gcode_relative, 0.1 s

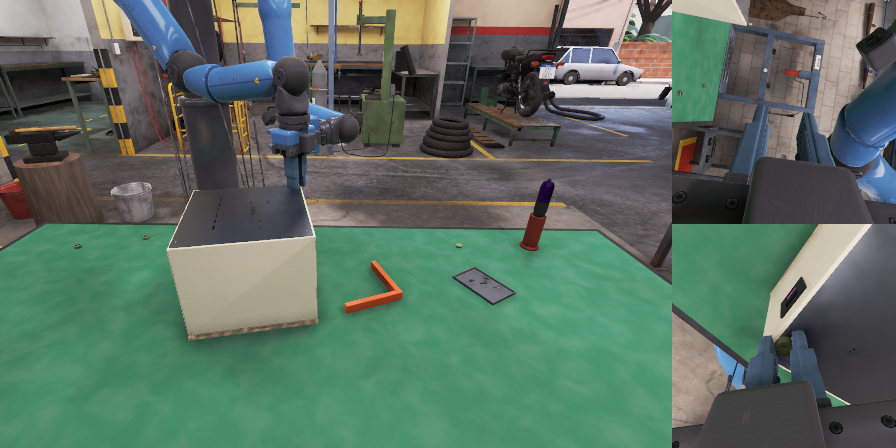R 582 29 213, 0 0 -100, 44 -90 0, 16. L 429 42 277, 0 -100 -1, 0 -1 100, 28. Base. Camera 1262 -284 492, -75 47 -46, 52 85 1

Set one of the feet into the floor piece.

T1 G91 G1 X0.0 Y0.0 Z0.0 A0.0 B0.0 C0.0 S30.7
